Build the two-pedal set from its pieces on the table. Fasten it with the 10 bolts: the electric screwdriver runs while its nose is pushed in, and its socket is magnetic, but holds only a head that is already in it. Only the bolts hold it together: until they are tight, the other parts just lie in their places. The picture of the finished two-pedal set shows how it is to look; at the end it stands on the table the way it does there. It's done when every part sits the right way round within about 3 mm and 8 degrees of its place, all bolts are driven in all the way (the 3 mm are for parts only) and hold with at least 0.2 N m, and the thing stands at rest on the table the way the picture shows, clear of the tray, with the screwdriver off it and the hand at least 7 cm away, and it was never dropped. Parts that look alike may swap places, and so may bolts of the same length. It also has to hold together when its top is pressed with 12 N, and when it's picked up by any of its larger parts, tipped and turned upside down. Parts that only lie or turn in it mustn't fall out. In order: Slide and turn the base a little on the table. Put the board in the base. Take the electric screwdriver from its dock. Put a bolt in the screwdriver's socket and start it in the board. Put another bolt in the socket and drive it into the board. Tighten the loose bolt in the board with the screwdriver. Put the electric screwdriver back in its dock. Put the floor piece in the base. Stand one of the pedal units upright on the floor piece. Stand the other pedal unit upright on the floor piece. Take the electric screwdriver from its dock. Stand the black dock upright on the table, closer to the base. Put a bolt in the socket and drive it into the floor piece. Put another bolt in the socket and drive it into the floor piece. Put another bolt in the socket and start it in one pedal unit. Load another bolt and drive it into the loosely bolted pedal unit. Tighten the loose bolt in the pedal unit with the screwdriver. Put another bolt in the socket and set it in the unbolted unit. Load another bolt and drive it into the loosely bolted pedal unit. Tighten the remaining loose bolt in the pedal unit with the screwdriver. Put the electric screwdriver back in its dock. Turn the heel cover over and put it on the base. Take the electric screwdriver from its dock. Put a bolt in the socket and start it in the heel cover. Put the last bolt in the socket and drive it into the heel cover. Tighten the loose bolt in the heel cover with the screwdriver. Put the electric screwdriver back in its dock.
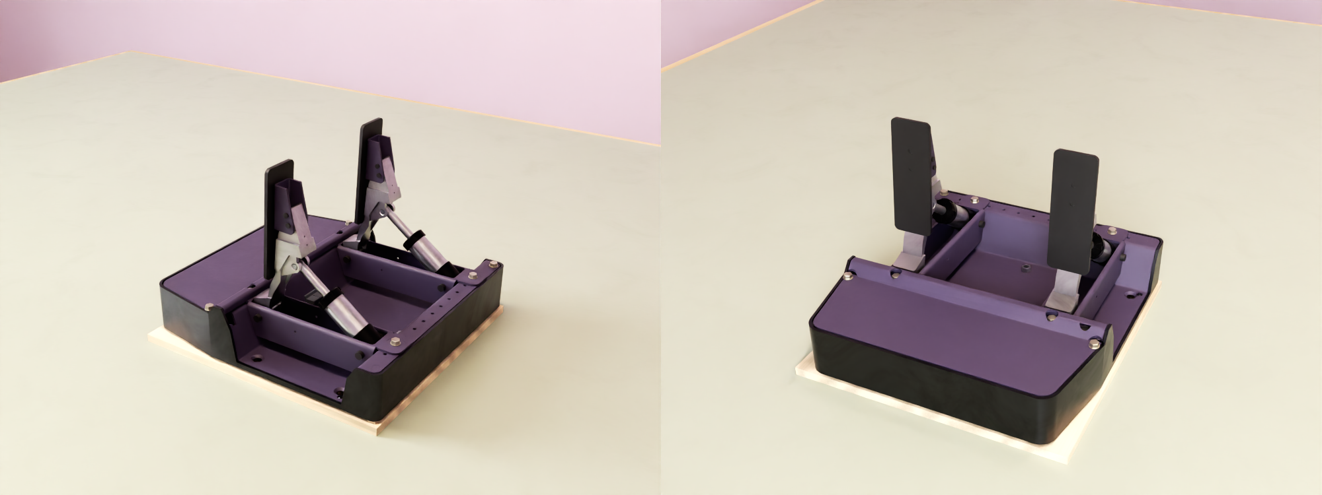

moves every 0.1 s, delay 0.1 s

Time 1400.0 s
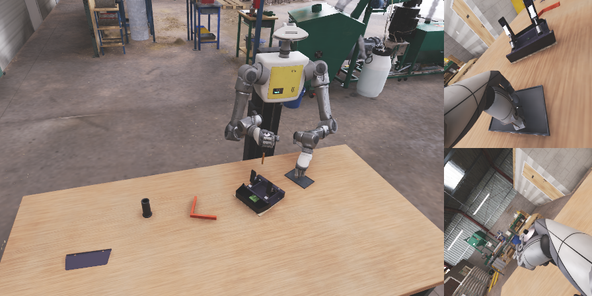C536 R576697545595499467467497406000t522562616i521539576m506537575r490534569e526756652 L620778574500600500541499591004t517464622i518434624m507454577r489456572e683747665

Lm500500502
Lm500500503
hold
Rm500509489 Lm500499502
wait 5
Rm499509488
L501498501
L501493501
L500486501
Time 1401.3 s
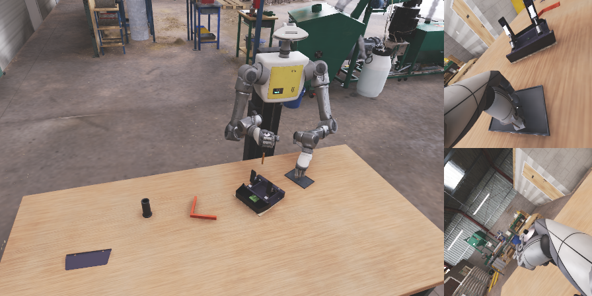C536 R576697545595499467467497406000t522562616i521539576m506538575r490534569e526756652 L620778574500600500541499591005t517464622i518434624m507453580r489456572e683747665

L500483501
Rm500509488 L501482501
L501483500
L500483500
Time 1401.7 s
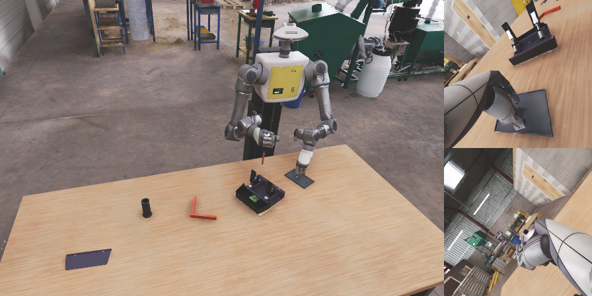C536 R576696545595499467467497406000t522562616i521539576m506538575r490534569e526756652 L620772574500600500541500591005t517464622i518434624m507453580r489456572e684746663

Ri502508485 L500489501
hold
hold
hold
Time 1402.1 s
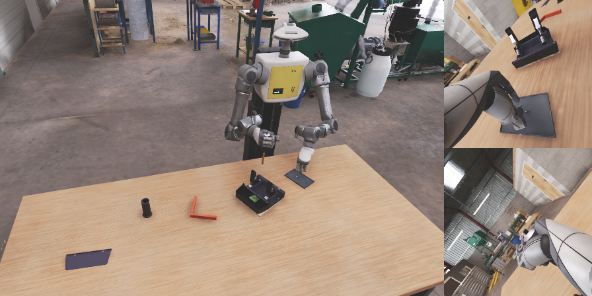C536 R576697545595499467467497406000t522562616i521539576m506538575r490534569e526756652 L620768574500600500541499591005t517464622i518434624m507453580r489456572e684745662

Ri501508485m500509488
hold
hold
hold
hold
hold
hold
hold
hold
hold
Ri500508485
hold
hold
hold
hold
hold
hold
hold
hold
Ri501508485
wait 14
L500497501
L500496501
L501493502
Rm501509487 L501491503
L501490502500501500500
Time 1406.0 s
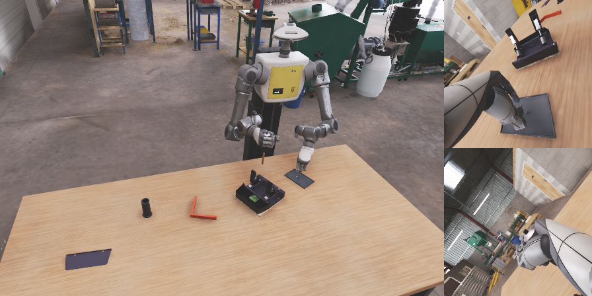C536 R576697545595499467467497406000t522562616i521539576m506538575r490534569e526756652 L620767574500600500541500591005t517464622i518434624m507453580r489456572e684744661

L501491501501503501500
L501496500501507503500
L501502500502511504500
Rm500509487 L502506500502513504500
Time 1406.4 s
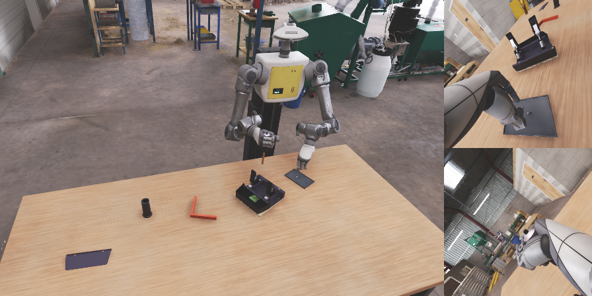C536 R576696545595499467467497406000t522562616i521539576m506537575r490534569e526756652 L620764574499600501546499589005t517464622i518434624m507453580r489456572e686743660

L502507499502513504500
L501506500501511503500
L501504501501507503500
hold
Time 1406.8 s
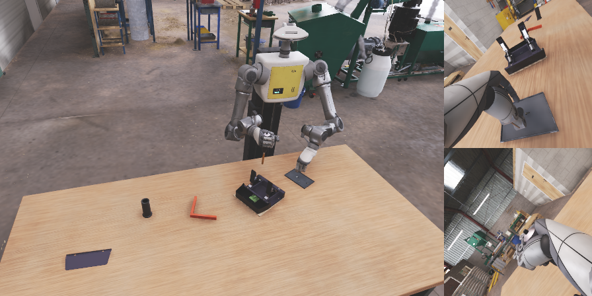C536 R577697545595499467467497406000t522562616i521539576m506537575r490534569e526756652 L620767574495600505562500578005t517464622i518434624m507453580r489456572e691740658

L501500501500501501500
Rm499509488
hold
hold
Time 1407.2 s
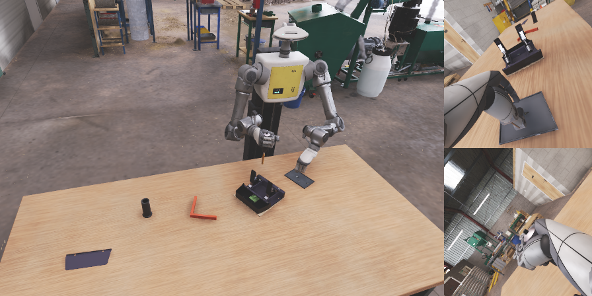C536 R576697545595499467467497406000t522562616i522539576m506537575r490534569e526756652 L620768574493600506563500577005t517464622i518434624m507453580r489456572e691740658

hold
Ri502508485
Rm500509488
hold
hold
Ri501508485
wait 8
Rr499511491
Ri500508485
hold
hold
hold
hold
hold
hold
hold
Rm501509488r499510490
Ri501508485
hold
Rm500509488 L500504501500501500500
L500511501500502499500
L500518501500503499500
L500521501500503500500
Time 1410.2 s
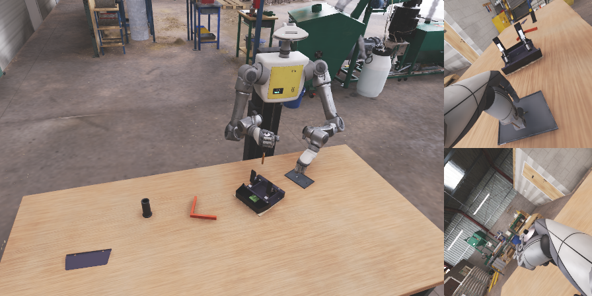C536 R576696545595499467467497406000t522562616i521539576m506537575r490534569e526756652 L620770574494600506564500577005t517464622i518434624m507453580r489456572e691740658

L500518502500502500500
L500511502499501500500
L500504501
hold
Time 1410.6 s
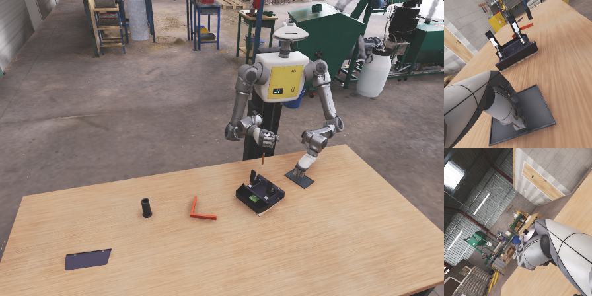C536 R577697545595499467467497406000t522562616i521539576m506537575r490534569e526756652 L620777574494600506567499574005t517464622i518434624m507453580r489456572e690741660

L501499501
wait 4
Rm499509488 L500500501
L501502501
L501503501500500501500
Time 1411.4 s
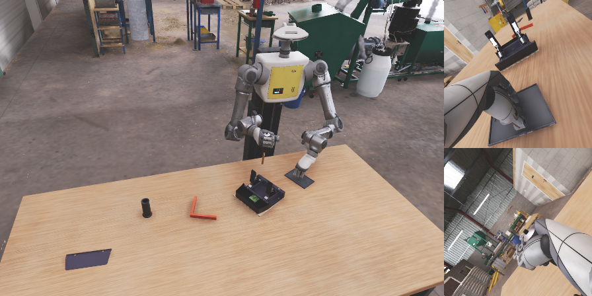C536 R576696545595499467467497406000t522562616i521539576m506537575r490534569e526756652 L620778574494600506567500574005t517464622i518434624m507453580r489456572e690741660

L502504501
L501503501
Rm500509488
L500499501
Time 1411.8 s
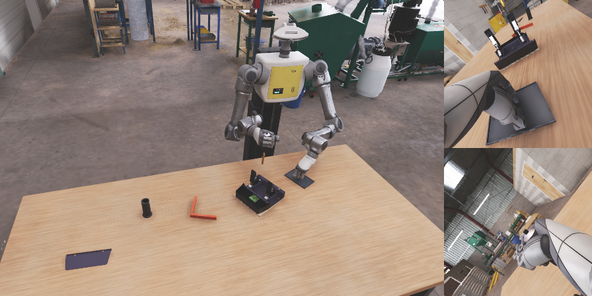C536 R577696545595499467467497406000t522562616i521539576m506537575r490534569e526756652 L620780573494600506567500574005t517464622i518434624m507453580r489456572e690742661

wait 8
Rr500511490 L500500501t500498500i500502500
Li500502499m500500499
Rm501509488 Lt500495498i501505498m500500497r500500498
L501499502t500493498i501508497m500500496r500500497
Lt500496499i501504499m500500496r500500497
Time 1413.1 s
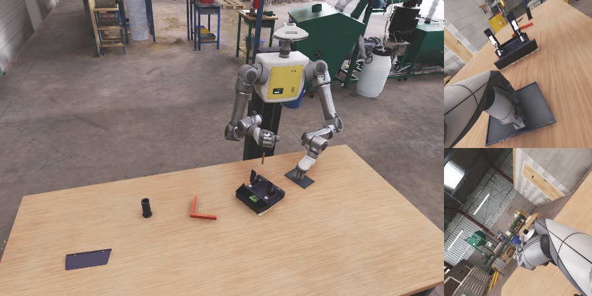C536 R576696545595499467467497406000t522562616i521539576m506537575r491534569e526756652 L620780573494600506567500574001t518462622i519436623m507453579r489456571e690742660

Ri501508485 Lt500496499i501504499m500500497r500500497
Lt500496499i501504499m500500497r500500497
Lt500496499m500500497r500500497
Rm500509488 L500500501t500496499i500503499m500500497r500500497
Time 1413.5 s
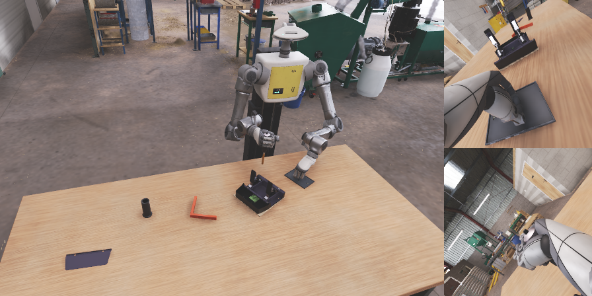C536 R576696545595499467467497406000t522562616i521539576m506537575r491534569e526756652 L620780574494600506567500574000t519457620i520442621m507453574r489456566e690742661

Lt500496499i500504499m500500497r500499497
Rr499511490 Lt500496499m500500497r500499497
Lt500496499m500499497r500499497
Rm499509489 Lt500495499i501504499
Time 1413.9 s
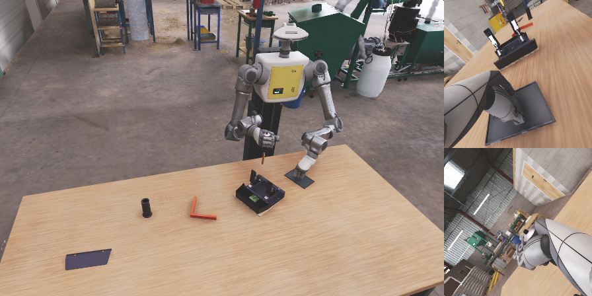C536 R576697545595499467467497406000t522562616i521539576m506537575r491534569e526756652 L620780573494600506567500574000t519456621i520443622m507453570r489455563e690742661

Lt500495498m500499498r500499498
Lt500494498i501505498m500499499
Lt500494498r500499499
Rm500509488 Lt500494498
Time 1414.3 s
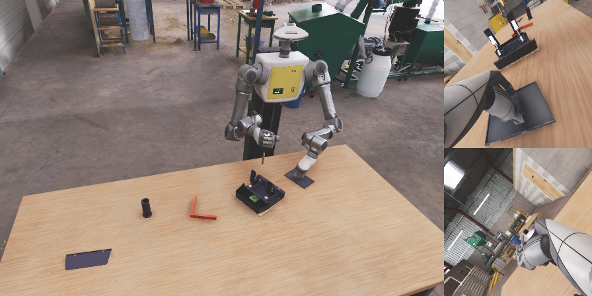C536 R576696545595499467467497406000t522562616i521539576m506538575r490534569e526756652 L620780573494600506567500574000t519456621i520444622m507452568r489454560e690742661

Lt500494498e503496496
Rr499510490 Lt500494498
Lt500494498
L501497501t500495498
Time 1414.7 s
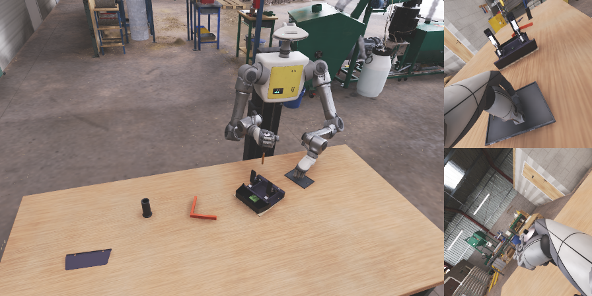C536 R577696545595499467467497406000t522562616i521539576m506538575r490534569e526756652 L620780573494600506567500574000t519455622i520443622m507451568r489454560e691741660

L501493500t500496498i500504498
L500490500500500500500t500496498
L500489501t500496498
L500492502t500496498
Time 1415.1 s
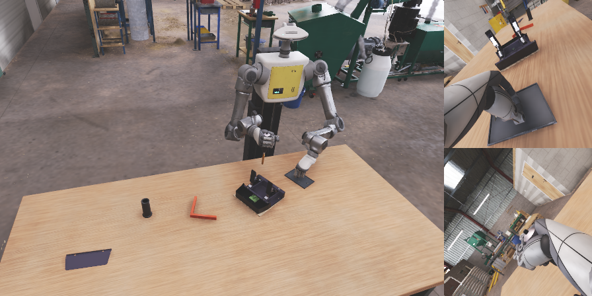C536 R577697545595499467467497406000t522562616i521539576m506538575r490534569e526756652 L620778573494600506567500574000t519455622i520443622m507451568r489454560e691740659

Lt500496498
Lt500496498
Lt500496499i501503499
Lt500496499r500500501
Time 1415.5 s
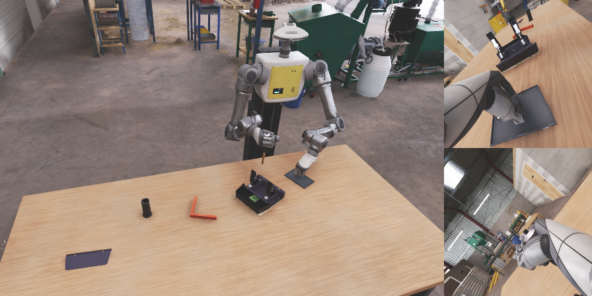C536 R576696545595499467467497406000t522562616i521539576m506538575r490534569e526756652 L620776573494600506567500574000t519455622i520444622m507451568r489454560e692740659

Lm500500501
Lt500497498
Lt500497498
Lt500497498
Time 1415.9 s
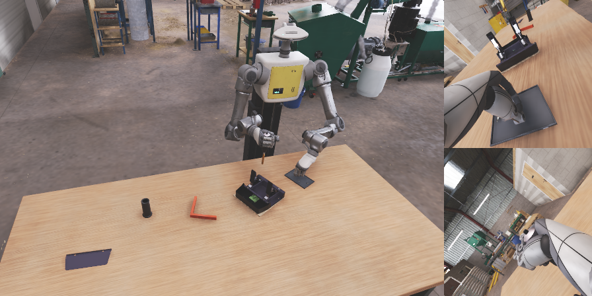C536 R576696545595499467467497406000t522562616i521539576m506538575r490534569e526756652 L620776573494600506567500574000t519455622i520444623m507451568r489454561e692740659

Lt500496498
Lt500496498
Lt500496498
R505497501500499501500 L501496501t500496498
R510496499500498501500 L501493500499500499500t500496498
R520495496500496501500 L501490496497500497500t500496498
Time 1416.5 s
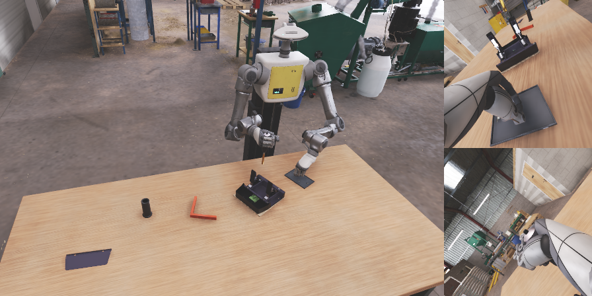C536 R578696545595499468468496405000t522562616i521539576m506538575r490534569e527756651 L620775573494600506567500574000t519456622i520444623m507451568r489454561e692740659

R530495492500494501500 L501489493494501495500t500496498
R539493490500492502500m501509488 L501487488491501492500t500496498
R545491490500491502500 L501486485489501489500t500496498
R548491490500490501500 L501486482488501488500t500496498
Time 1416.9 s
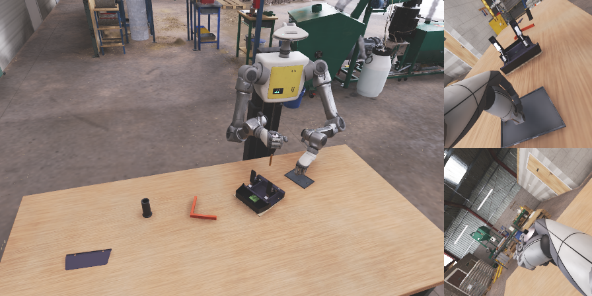C536 R589695542597500476476496403000t522562616i521539576m506538575r490534569e530754644 L621772570501600498567501574000t519456622i520444623m507451568r489454561e691738657

R550491491500489501500 L501487482487501487500t500496498
R551491491500490501500 L501487481486501487500t500496498
R551491490500490501500 L501489482486501487500t500496498
R551491490500490501500m500509488 L501488482486501487500t500495498i500504498
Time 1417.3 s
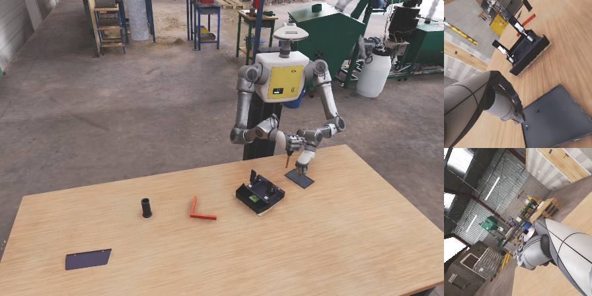C536 R609692537600500491491496400000t522562616i521539576m506538575r490534569e536749632 L621766561518596479569503572000t519456622i520444623m507451568r489454561e688736652

R551491489500490501500 L501488482486501487500t500495498
R550493489501490501500 L500488482487501487500t500495498
R548493490501490501500 L501488481487501487500t500495498
R543493491500491501500m499509487 L501490481487501487500t500495498
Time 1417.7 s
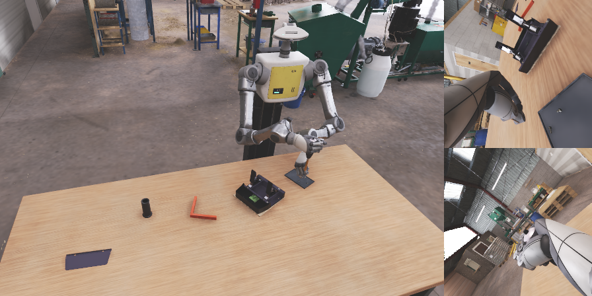C536 R633689530600499508508497400000t522562616i521539576m506538575r490534569e546738616 L622761551536584459571504571000t519456622i520444623m507451568r489454561e684734647

R538493492500493501500 L501489481486501487500t500495498
R528493493500495501500 L501489481486501487500t500495498
R519495496500497501500 L501489482487501487500t500495498
R509496499500499501500 L500490482487501487500t500496498
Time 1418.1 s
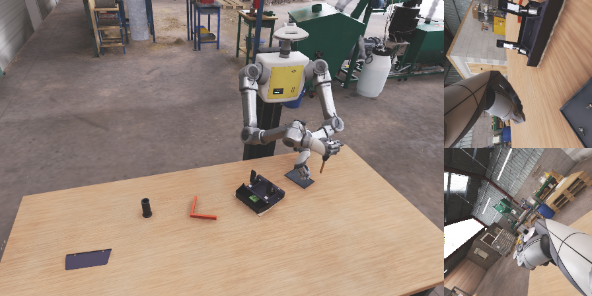C536 R646687527598499518518497402000t522562616i521539576m506537575r490534569e550732609 L623756542548569445572505569000t519455622i520444623m507451568r489454561e681732645

L500490481487501486500
Rm500509488 L501491481487501486500t500496498
L501490482487501487500
L501490483488501488500t500495498
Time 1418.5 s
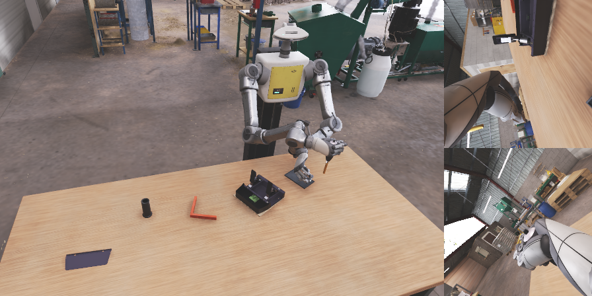C536 R648686526598499519519497402000t522562616i521539576m506537575r490534569e552730608 L623752533558547433574504567000t519455622i520444623m507451568r489454561e677730641

L502491485490501489500t500495498e494490489
L502493489493501492500t500496498
L502495493495500495500t500496498
Lt500496498
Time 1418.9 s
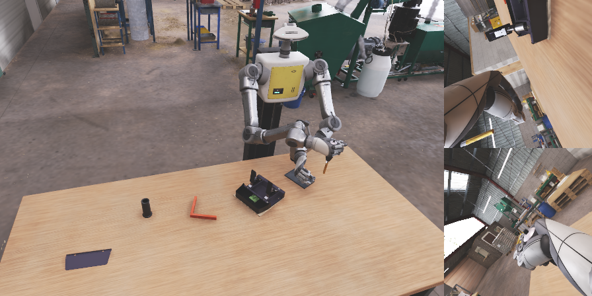C536 R648687526598499519519497402000t522562616i521539576m506537575r490534569e552730608 L623748526563527428575503566000t519455622i520444623m507451568r489454561e674727638

L501498501499501499500t500496498
Lt500496498
Lt500496498
Lt500495498
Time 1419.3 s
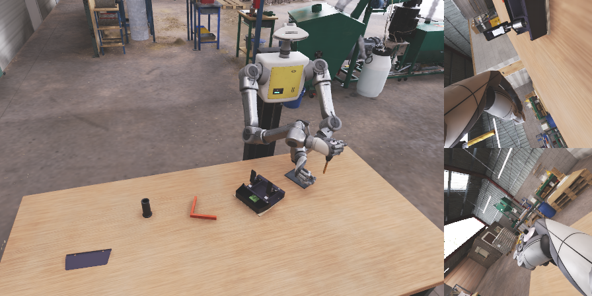C536 R648686526598499519519497402000t522562616i521539576m506537575r490534569e552730608 L623747525563524426575502566000t519455622i520444622m507451568r489454561e674726637

Lt500495498
Lt500496498
Lt500496498
Lt500496498
Lt500495498
Rr499511491 Lt500495498
Rm501509488 Lt500496498
Lt500496498
Lt500496498
Rm500509488 Lt500496498
Lt500496498
Lt500496498
Lt500495498
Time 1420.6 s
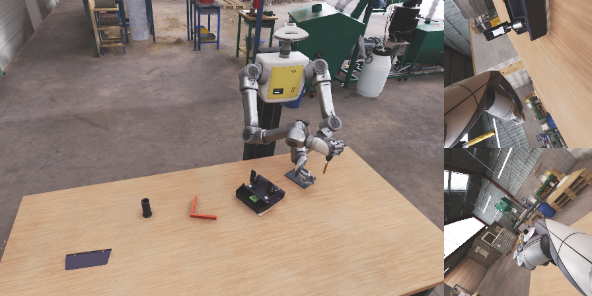C536 R648687526598499519519497402000t522562616i521539576m506538575r490534569e552730608 L623747525563524426575502566000t519456622i520444622m507451568r489454561e674726637

Lt500495498
Lt500496498
Rr499510490 Lt500496498
Lt500496498
Lt500495498
Lt500495498
Rm499509488 Lt500496498
Lt500496498
Lt500496498
Lt500496498
Rm500509488 Lt500496498
Lt500496498
Lt500495498
Lt500495498
Lt500496498
Lt500496498
Lt500496498
Lt500496498
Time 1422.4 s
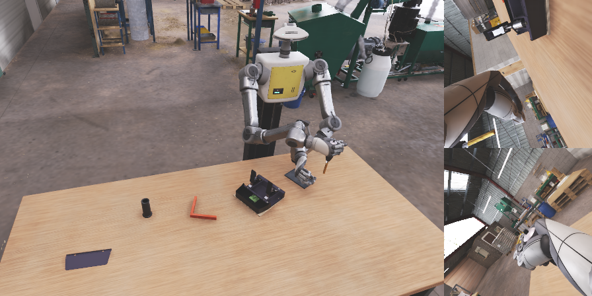C536 R648687526598499519519497402000t522562616i521539576m506537575r490534569e552730608 L623747525563524426575502566000t519456622i520444622m507451568r489454561e674726637

Lt500496498
Lt500496498
Lt500495498
Lt500495498
Lt500496498
Ri500508485 Lt499496498
Lt499496498
R498501503499498501500 Lt499496498
R495504505499496501500m501509488 L500499501500502500500t499496498
R491509507500493500500 L500499501499505500500t499496498
R487514510500490500500 L501498502499507500500t499495498
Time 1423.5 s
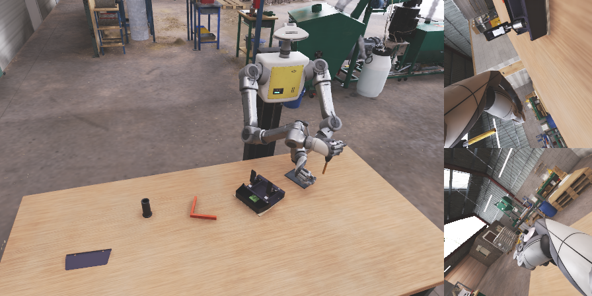C536 R647688527598500521521497402000t522562616i521539576m506537575r490534569e550730608 L623747525563524426576502565000t519456622i520444622m507451568r489454561e674726637

R485518511500488501500 L503499503500509500500t499495498
R485519511499488501500i501508485 L502499503500510501500t499496498
R488518510499490501500m500509488 L502499502500510501500t499496498
R492515508499493501500 L502499502500509500500t499496498
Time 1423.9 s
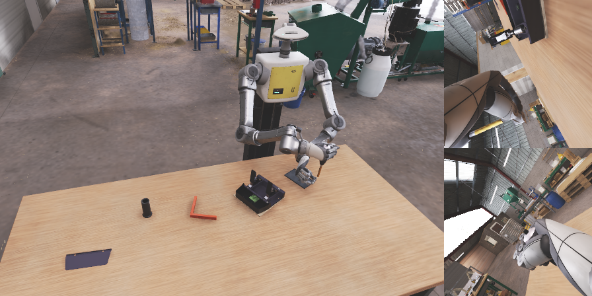C536 R640696532593499537537497407000t522562616i521539576m506537575r490534569e540730608 L623747525552524418584503554000t519456622i520444622m507451568r489454561e683725639

R496511505500496501500 L502498501500506500500t499496498
R498506502 L501498501499504500500t499495498
Lt499495498
Rr500511490 L501499502500501500500t499496498
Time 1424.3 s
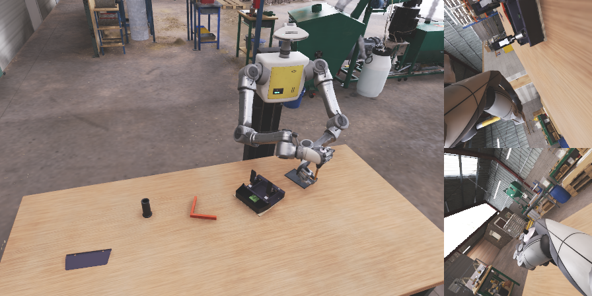C536 R639701533591498541541497409000t522562616i521539576m506537575r490534569e539731608 L623747525545524414588503547000t519456622i520444622m507451568r489454561e686725639

R501498502 Lt499496498
Lt499496498
Rm499509488 Lt499496498
R500498502499500501500 Lt499496498
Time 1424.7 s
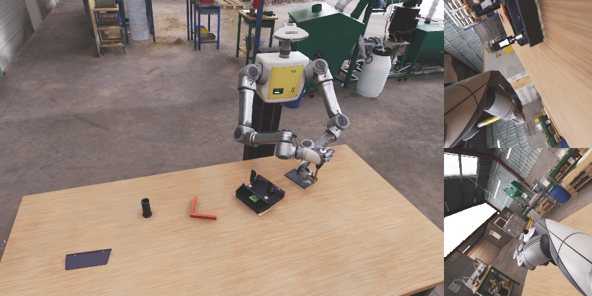C536 R639701533591499542542497409000t522562616i521539576m506537575r491534569e539731608 L623747525544524414589503546000t519456622i520444622m507451568r489454561e686725639

Lt499496498
Lt499495498
Lt499495498
Rr499511490 Lt499496498
Lt499496498
Lt499496498
Lt499496498
Lt499496498
Rm500509489 Lt499496498
Lt499495498
Ri501508485 Lt499495498
Lt499496498
Lt499496498
Lt499496498
Rm500509488 Lt499496498
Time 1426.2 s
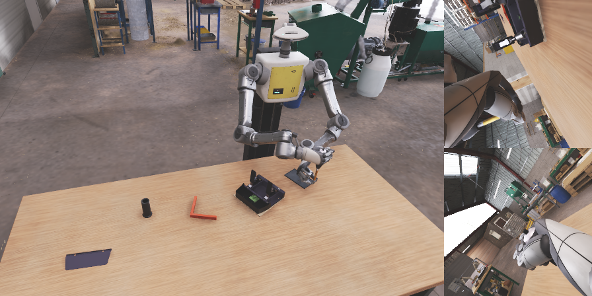C536 R639701533591499542542497409000t522562616i521539576m506538575r490534569e539731608 L623747525544524414589503546000t519456622i520444622m507451568r489454561e686725639

Lt499496498
Lt499496498
L500497501t499496498
L500494501t499495499
Rr498511490 L501491502t499495499
L502491502t499496498
L502493501t499496498
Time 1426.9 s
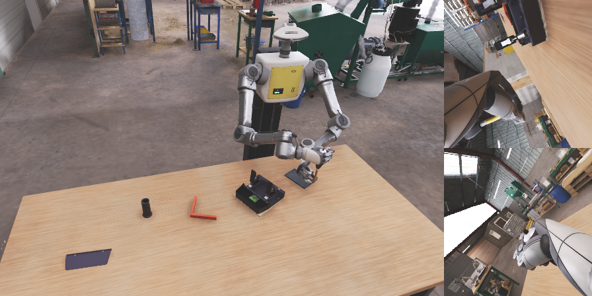C536 R639701533591499542542497409000t522562616i521539576m506538575r490534569e539731608 L624745525544524413589503546000t519455622i520444623m507451568r489454561e687724639

Lt499496498
Lt499496498
Rr499511491 Lt499496498
Lt499496498
Lt499496498
Rr500511490 Lt499496498
Lt499496498
Lt499496498
Lt499496498
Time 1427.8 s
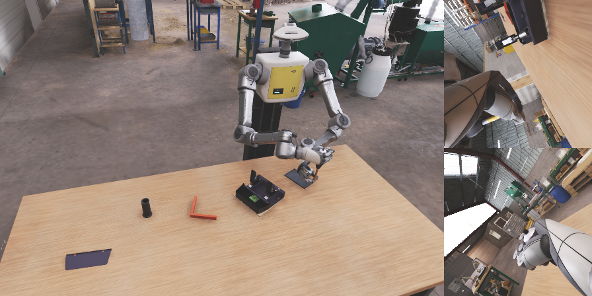C536 R639701533591499542542497409000t522562616i521539576m506538575r490534569e539731608 L624744525544524414589503546000t519456622i520444622m507451568r489454561e687723639

Lt499496499
Ri502508485 L501499501t499496499
Lt499496498
Lt498496498
Lt498496498
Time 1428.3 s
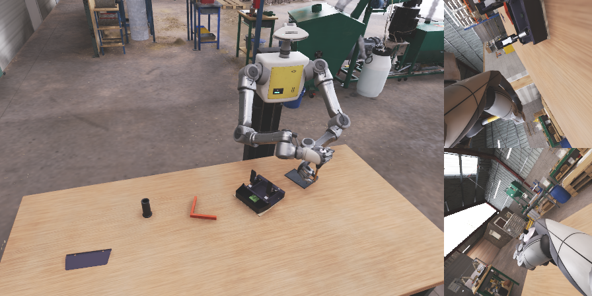C536 R639701533591499542542497409000t522562616i522539576m506538575r490534569e539731608 L624744525544524414589503546000t519455622i520444623m507451568r489454561e687723639

Rr499510490 Lt498496499i501504498
Ri501508485 Lt498496499
Lt498496498
L500498501t498496498
